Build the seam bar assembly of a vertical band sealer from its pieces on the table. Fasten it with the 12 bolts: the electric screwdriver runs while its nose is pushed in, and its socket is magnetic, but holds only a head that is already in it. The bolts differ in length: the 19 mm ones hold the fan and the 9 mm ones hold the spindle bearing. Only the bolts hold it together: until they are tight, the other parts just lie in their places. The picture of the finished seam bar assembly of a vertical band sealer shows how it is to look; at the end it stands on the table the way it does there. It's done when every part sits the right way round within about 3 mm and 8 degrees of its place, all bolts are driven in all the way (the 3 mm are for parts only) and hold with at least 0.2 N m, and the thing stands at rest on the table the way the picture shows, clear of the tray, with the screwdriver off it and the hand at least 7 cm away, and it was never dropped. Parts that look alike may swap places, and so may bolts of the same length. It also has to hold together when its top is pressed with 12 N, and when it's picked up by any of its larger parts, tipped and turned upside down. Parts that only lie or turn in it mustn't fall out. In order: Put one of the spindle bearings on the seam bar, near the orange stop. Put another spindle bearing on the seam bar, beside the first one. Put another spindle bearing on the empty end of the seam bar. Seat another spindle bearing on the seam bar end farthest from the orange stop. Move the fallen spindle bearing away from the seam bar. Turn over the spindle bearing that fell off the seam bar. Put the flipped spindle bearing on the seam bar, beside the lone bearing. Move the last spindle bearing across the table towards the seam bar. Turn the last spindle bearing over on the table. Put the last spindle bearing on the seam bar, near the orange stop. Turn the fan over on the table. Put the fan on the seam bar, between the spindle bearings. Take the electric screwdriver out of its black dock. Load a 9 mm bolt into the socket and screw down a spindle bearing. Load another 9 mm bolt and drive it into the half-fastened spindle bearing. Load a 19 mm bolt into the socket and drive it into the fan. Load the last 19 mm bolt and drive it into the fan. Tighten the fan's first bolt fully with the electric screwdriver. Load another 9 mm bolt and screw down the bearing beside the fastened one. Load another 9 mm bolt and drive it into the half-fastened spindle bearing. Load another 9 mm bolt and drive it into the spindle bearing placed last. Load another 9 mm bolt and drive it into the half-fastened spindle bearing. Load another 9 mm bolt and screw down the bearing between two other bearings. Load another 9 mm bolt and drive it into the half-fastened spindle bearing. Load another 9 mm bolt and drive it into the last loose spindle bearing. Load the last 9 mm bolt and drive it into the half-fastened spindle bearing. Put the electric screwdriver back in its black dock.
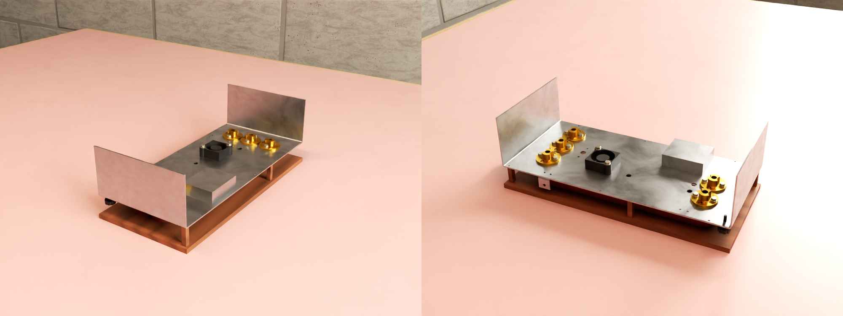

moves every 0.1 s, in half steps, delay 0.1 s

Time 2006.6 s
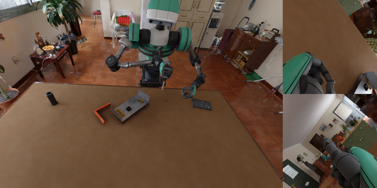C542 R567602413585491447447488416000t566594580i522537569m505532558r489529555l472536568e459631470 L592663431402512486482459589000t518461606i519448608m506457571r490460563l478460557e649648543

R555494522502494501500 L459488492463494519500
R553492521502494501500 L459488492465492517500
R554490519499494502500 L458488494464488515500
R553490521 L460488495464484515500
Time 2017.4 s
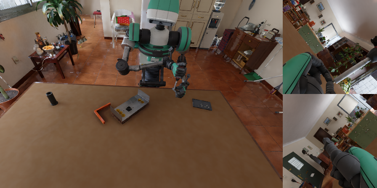C542 R590606421588492454453488413000t566594580i522537569m505532558r489529555l472536568e479635466 L575654427408480466464508593000t518461606i519448608m507455563r489457556l478458551e618663549

hold
hold
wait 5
Lt501496498i501504498
L497498501t501497498i501503498m500500501r500500501l501501501
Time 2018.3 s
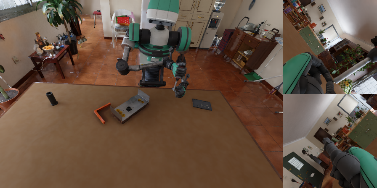C542 R590606421588492454453488413000t566594580i522537569m505532558r489529555l472536568e479635465 L575654427408480465463508593000t518461606i519448608m507455563r489457556l478458551e618663549

Lt501498499m500501502r500501502
L499496502i500502499m500501503r500501503l501501502
L502496501m500501503l500501502
Lt500498499i500501499m500500503r500500502l500501502
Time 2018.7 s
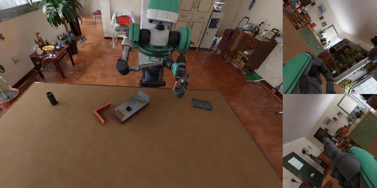C542 R589606421588492454453488413000t566594580i522537569m505532558r489529555l472536568e479635465 L574653427408480465463508593000t518461606i520448608m507456565r490458558l479459552e618663549

Lm500500503r500501502l500501502
Lt500499499r500501502
Lm500500502r500500502l501500502
L500500500i500501500
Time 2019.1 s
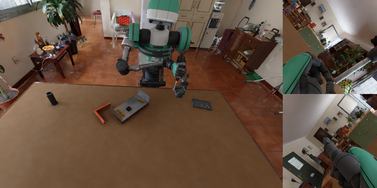C542 R590606421588492454453488413000t566594580i522537569m505532558r489529555l472536568e479635465 L574653427408480465463508593000t518461606i519448607m507456568r490459561l478460555e618663550

L500504500m500500502r500500501
L500508500
L499510502
L499508502r500500501
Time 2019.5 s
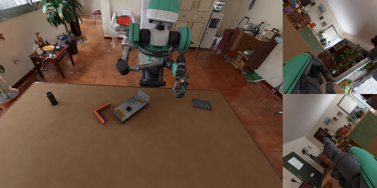C542 R590606421588492454453488413000t566594580i522537569m505532558r489529555l472536568e479635466 L574654427408480465463508593000t518461606i519448608m507456570r490459562l479460556e617663549

L500506500
L500504500
hold
hold
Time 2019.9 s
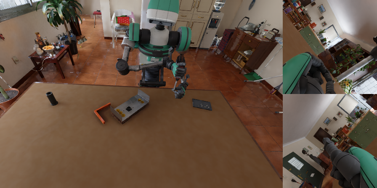C542 R589606421588492454453488413000t566594580i522537569m505532558r489529555l472536568e479635466 L574655427408480465463508593000t518461606i519448608m507456570r490459563l479460556e616663549

hold
Ll500500501
hold
hold
hold
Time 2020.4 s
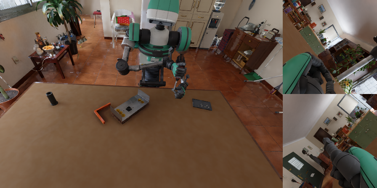C542 R589606421588491454453488413000t566594580i522537569m505532558r489529555l472536568e479635466 L574656427408480465463508593000t518461606i519448608m507456570r490459563l479460557e616663550

hold
hold
hold
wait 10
Li500502499
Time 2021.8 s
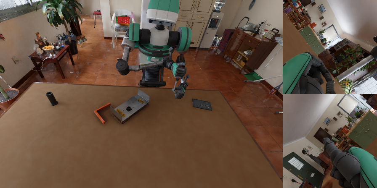C542 R589606421588491454453488413000t566594580i522537569m505532558r489529555l472536568e479635466 L574656427408480465463508593000t518461606i519448608m507456570r490459563l479460557e616663550

hold
hold
hold
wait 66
L500500500500498500500i500503498
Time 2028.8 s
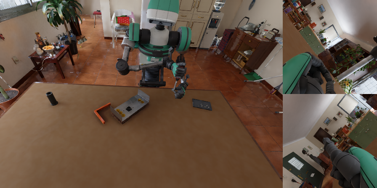C542 R589606421588491454453488413000t566594580i522537569m505532558r489529555l472536568e479635466 L574656427408480465463508593000t518461606i519448608m507456570r490459563l479460557e616663550

L501500503502492504500t501496499i501505497m500500498r500500498l500500498
L501498503506484506500m500500497r500500497
L501496503507480507500m500500497l500500498e469496525
L499494502506482506500t500496498i501505496m500500497r500499497l501499498
